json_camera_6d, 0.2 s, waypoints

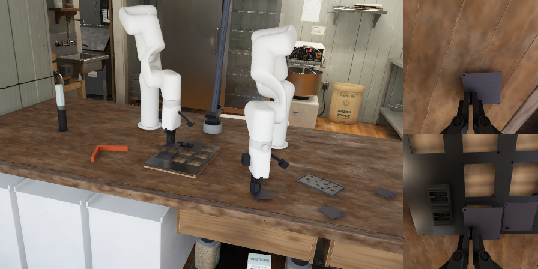R -136 13 1497, -5 94 35, -37 31 -88, 5. L 189 179 1193, -5 94 35, 13 35 -93, 5. Camera 604, 5 -94 -35
{"right": {"position": [-0.136, 0.013, 1.497], "rotation": [0.927, 0.174, -0.333, -0.373, 0.308, -0.875], "gripper": 0.005}, "left": {"position": [0.189, 0.179, 1.193], "rotation": [0.990, 0.000, 0.142, 0.133, 0.350, -0.927], "gripper": 0.005}}

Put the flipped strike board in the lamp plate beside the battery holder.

{"right": {"position": [-0.137, 0.018, 1.500], "rotation": [0.927, 0.172, -0.334, -0.373, 0.306, -0.876], "gripper": 0.000}, "left": {"position": [0.189, 0.180, 1.194], "rotation": [0.990, -0.001, 0.142, 0.133, 0.352, -0.927], "gripper": 0.000}}
